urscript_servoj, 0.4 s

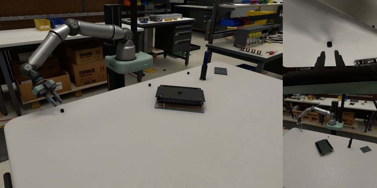R joints 93 71 29 59 16 69 -117, 304 -585 52, 61 36 -70, -50 87 0, 26. Torso joints 497. Base. Camera 1298 -766 576, -72 52 -46, 59 81 1
servoj([1.6164, 1.2383, 0.4989, 1.0313, 0.2847, 1.2120, -2.0377])
rq_move(194)
set_torso([0.497])
set_base([0.000, 0.000, 0.0000])

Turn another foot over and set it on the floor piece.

servoj([1.6120, 1.2458, 0.4991, 1.0385, 0.2851, 1.1959, -2.0410])
